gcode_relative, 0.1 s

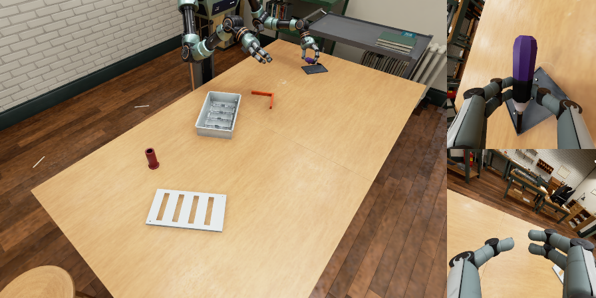R 701 -400 364, 92 -14 -36, 6 -87 49, 20, tips 0 -19 129, 12 18 131, -12 18 131. L 620 284 71, 66 -36 -66, -75 -21 -63, 24, tips 0 22 145, 12 -20 146, -12 -20 146. Base. Camera 1208 -1264 877, -46 52 -72, 76 65 -1

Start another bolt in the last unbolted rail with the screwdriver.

T2 G91 G1 X-0.3 Y-0.3 Z-0.3 A-0.7 B-2.8 C1.6 S9.7
